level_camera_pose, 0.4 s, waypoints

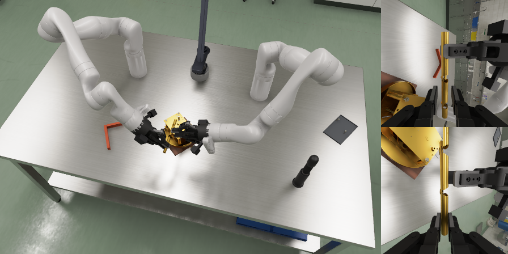R -120 1046 620, 62 77 -16, 74 -64 -20, 11. L -60 1050 674, -90 36 24, -35 -93 9, 24. Camera 1235, -1 83 56, 100 1 0
R470762405562577484574436480011 L485762419410536524465407509024

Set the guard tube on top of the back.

R470761405562577484574436480000 L482763419410537524464407509024
